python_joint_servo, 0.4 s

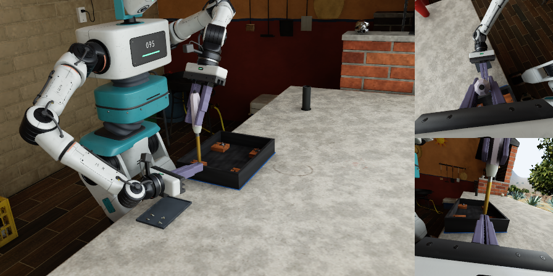R joints 44 64 -85 82 3 60 -132, 433 -190 78, 22 97 -9, 98 -22 0, 2. L joints 113 -6 -109 70 -45 58 141, 432 -192 235, -9 -43 -90, -98 21 0, 28. Torso joints 338. Base. Camera 1050 -1151 637, -48 80 -38, 87 49 -5
right.servo_j([0.773, 1.123, -1.492, 1.432, 0.047, 1.039, -2.311])
right.gripper.move(0.002)
left.servo_j([1.967, -0.105, -1.902, 1.225, -0.784, 1.011, 2.469])
left.gripper.move(0.028)
torso.move(0.338)
base.move(0.000, 0.000, 0.000)

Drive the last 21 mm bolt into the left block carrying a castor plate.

right.servo_j([0.772, 1.123, -1.489, 1.432, 0.053, 1.047, -2.315])
right.gripper.move(0.000)
left.servo_j([1.959, -0.111, -1.911, 1.227, -0.792, 0.999, 2.469])
left.gripper.move(0.000)
